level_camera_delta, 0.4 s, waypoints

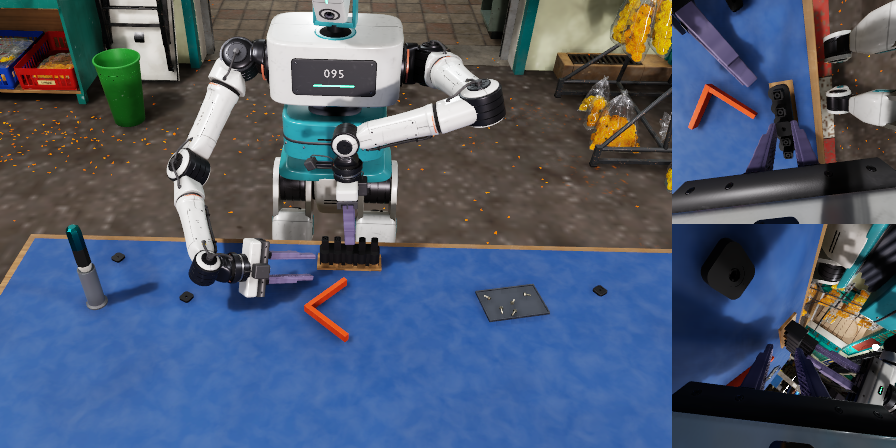R -58 1038 1098, 85 34 39, 10 -85 52, 41. L 43 990 1158, 6 100 -8, 5 8 100, 27. Base. Camera 1082, 1 64 77, 100 -1 0

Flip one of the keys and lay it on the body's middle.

R500500500 L503503497505501504473 B500500500
